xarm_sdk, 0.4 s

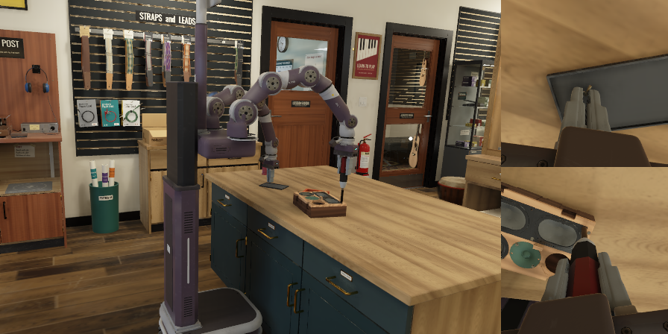R 516 -297 205, 0 1 -100, 33 -94 -1, 31. L 485 327 31, 1 0 -100, 23 -97 0, 6. Base. Camera -626 -1690 554, 43 88 -19, 90 -43 3
right.set_servo_cartesian([515.6, -296.7, 205.4, -179.6, 0.1, 19.5])
right.set_gripper_position(284)
left.set_servo_cartesian([485.1, 326.8, 30.6, -180.0, -0.3, 13.0])
left.set_gripper_position(55)
base.move(0.0, 0.0, 0.0)

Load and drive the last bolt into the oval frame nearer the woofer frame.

right.set_servo_cartesian([515.3, -296.4, 202.7, -179.5, -0.1, 19.5])
right.set_gripper_position(0)
left.set_servo_cartesian([471.2, 325.7, 30.8, -179.9, -0.3, -8.2])
left.set_gripper_position(43)
base.move(-0.1, 0.1, 0.0)
